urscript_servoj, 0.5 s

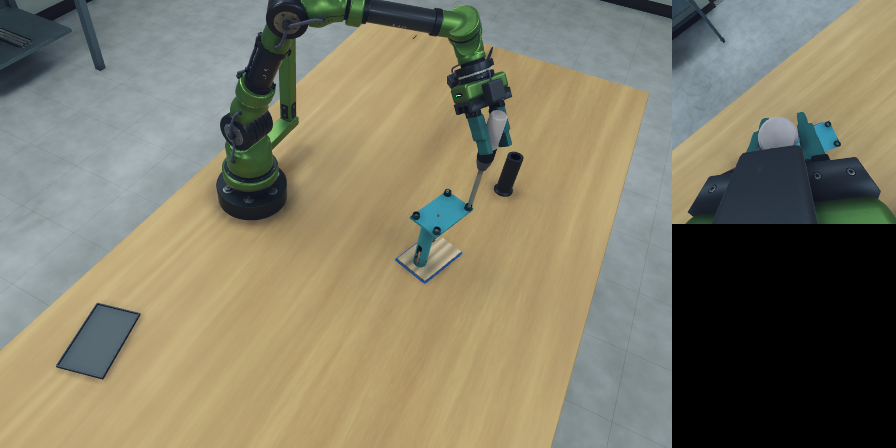R joints 6 16 34 84 -67 74 50, 511 85 1086, 57 -31 -76, -50 -87 -3, 37. Camera 613 -773 1724, -30 61 -74, 87 48 4
servoj([0.0969, 0.2873, 0.5954, 1.4664, -1.1676, 1.2970, 0.8756])
rq_move(154)

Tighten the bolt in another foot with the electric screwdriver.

servoj([0.0947, 0.2863, 0.5950, 1.4748, -1.1665, 1.2904, 0.8829])
rq_move(181)
